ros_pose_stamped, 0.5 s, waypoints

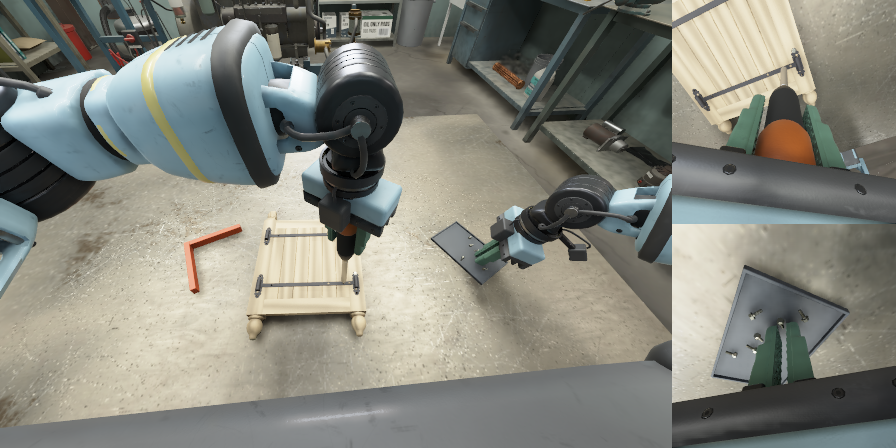R 453 -363 779, 10 23 -97, -92 39 0, 7. L 413 -41 951, 0 1 -100, -61 -79 0, 37. Base. Head -5 52. Camera 205 -7 1257, 61 -5 -79, -9 -100 0
right_pose: {position: {x: 0.4526, y: -0.3628, z: 0.7790}, orientation: {x: -0.548, y: 0.827, z: 0.070, w: 0.106}}
right_gripper: {position: 0.0072}
left_pose: {position: {x: 0.4126, y: -0.0411, z: 0.9508}, orientation: {x: -0.947, y: 0.323, z: 0.001, w: 0.003}}
left_gripper: {position: 0.0375}
base: {forward: 0.0000, left: 0.0000, turn_left: 0.000}
head: {pan: -0.087, tilt: 0.906}

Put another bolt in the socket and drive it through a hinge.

right_pose: {position: {x: 0.4526, y: -0.3626, z: 0.7751}, orientation: {x: -0.548, y: 0.827, z: 0.070, w: 0.107}}
right_gripper: {position: 0.0086}
left_pose: {position: {x: 0.4126, y: -0.0411, z: 0.9488}, orientation: {x: -0.947, y: 0.322, z: 0.001, w: 0.002}}
left_gripper: {position: 0.0000}
base: {forward: 0.0000, left: 0.0002, turn_left: 0.000}
